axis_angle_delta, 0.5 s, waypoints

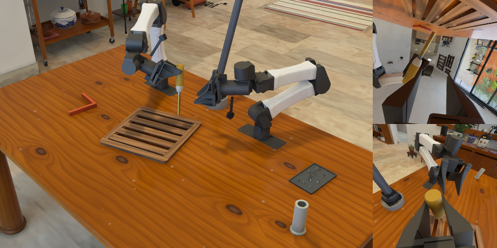R 225 12 248, -45 80 -39, 74 58 34, 31. L 241 126 178, 57 -82 -9, 82 57 -1, 58. Camera 1321 1198 1026, -58 -61 -54, -72 69 -2

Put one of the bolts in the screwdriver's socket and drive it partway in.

right position: -1.8 -0.9 0.4; rotation: 0.53 -0.77 0.36 8.8; gripper: 2.1
left position: 3.3 2.9 0.0; rotation: 0.19 0.53 0.82 12.9; gripper: 4.7
